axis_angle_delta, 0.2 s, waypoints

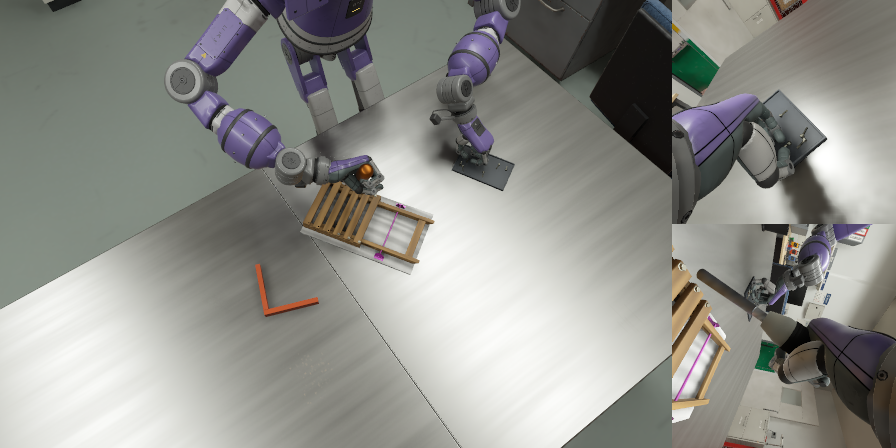R 480 -222 158, 89 28 -36, -24 96 15, 0, tips 35 63 103, 20 36 70, 5 35 69, -9 32 63. L 455 105 -2, 1 -3 -100, -95 -31 0, 2, tips 17 -34 106, 18 -59 107, 6 -43 74, -10 -40 66. Base. Camera 899 -590 1100, -39 22 -89, 55 84 -3

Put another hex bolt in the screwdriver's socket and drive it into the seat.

right position: 0.0 0.0 0.0; rotation: -0.27 0.96 0.03 0.4; thumb: -0.1 0.3 -0.1; index: 0.2 0.9 -1.4; middle: 0.1 1.0 -1.3; ring: -0.2 1.2 -1.0
left position: 0.0 0.1 -0.1; rotation: -0.19 0.95 0.26 0.1; gripper: 0.2; thumb: 0.0 0.0 0.0; index: 0.0 0.0 0.0; middle: 0.0 0.0 0.0; ring: 0.0 0.0 0.0
